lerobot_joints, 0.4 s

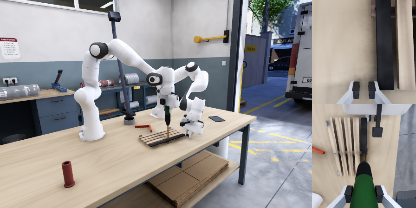R joints 41 12 -4 119 1 49 -46, 521 -12 993, 0 -1 -100, 99 -12 0, 37. L joints -42 62 56 120 -54 31 -52, 577 136 786, -6 -39 -92, -99 14 0, 15. Camera 1359 -818 1316, -74 63 -23, 65 76 -3
{"right_j1.pos": 40.8, "right_j2.pos": 11.6, "right_j3.pos": -3.9, "right_j4.pos": 119.0, "right_j5.pos": 0.9, "right_j6.pos": 49.4, "right_j7.pos": -46.3, "right_grip.pos": 46, "left_j1.pos": -42.2, "left_j2.pos": 62.4, "left_j3.pos": 55.6, "left_j4.pos": 120.5, "left_j5.pos": -54.3, "left_j6.pos": 30.8, "left_j7.pos": -51.7, "left_grip.pos": 19}

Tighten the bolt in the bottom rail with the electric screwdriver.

{"right_j1.pos": 40.7, "right_j2.pos": 11.8, "right_j3.pos": -3.8, "right_j4.pos": 118.8, "right_j5.pos": 1.1, "right_j6.pos": 49.6, "right_j7.pos": -46.5, "right_grip.pos": 0, "left_j1.pos": -42.2, "left_j2.pos": 62.4, "left_j3.pos": 55.6, "left_j4.pos": 120.5, "left_j5.pos": -54.3, "left_j6.pos": 30.8, "left_j7.pos": -51.7, "left_grip.pos": 19}
